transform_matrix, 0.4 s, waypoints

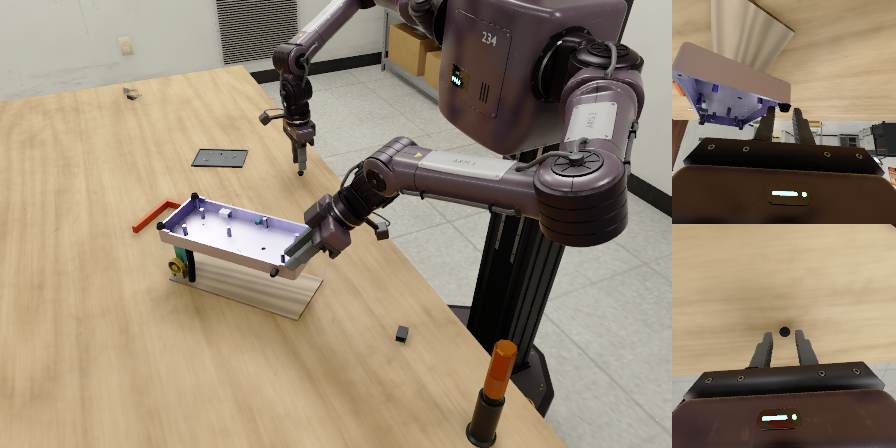R 331 -431 42, 0 0 -100, 0 -100 0, 32. L 532 68 159, 67 -23 -71, 31 95 0, 25. Base. Camera 758 764 782, -33 -73 -60, -91 41 0
right matrix: 1.000 0.005 0.000 0.331 0.005 -1.000 0.002 -0.431 0.000 -0.002 -1.000 0.042; gripper: 0.032
left matrix: -0.671 0.315 0.672 0.532 0.220 0.949 -0.226 0.068 -0.709 -0.004 -0.706 0.159; gripper: 0.025
base: 0.000 0.000 0.000

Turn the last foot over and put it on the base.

right matrix: 1.000 0.008 0.009 0.329 0.007 -1.000 0.010 -0.432 0.009 -0.010 -1.000 0.028; gripper: 0.028
left matrix: -0.671 0.317 0.670 0.524 0.226 0.948 -0.222 0.071 -0.706 0.003 -0.708 0.179
base: 0.000 -0.001 0.000
